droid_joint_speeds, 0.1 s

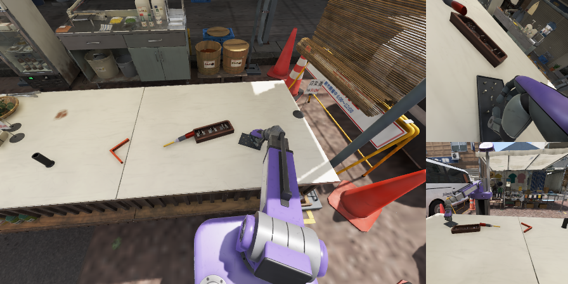R joints 23 70 88 35 -50 -68, 631 -153 782, -1 0 -100, 90 43 -1, 0, tips 17 36 104, 19 60 104, 6 36 87, -9 32 78, -18 33 70. Torso joints 683. Base. Head -5 54. Camera 29 164 1653, 59 -5 -81, -9 -100 0

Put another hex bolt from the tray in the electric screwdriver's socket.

[0.08, 0.07, 0.136, 0.05, -0.87, -1.00, 1.00, 0.000, 0.000, 0.000, 0.000, 0.000, 0.000, 0.000, 0.000, 0.000, 0.000, 0.000, 0.000, 0.000, 0.000, 0.000, 0.000, 0.000, 0.000, 0.00, 0.00, 0.00]
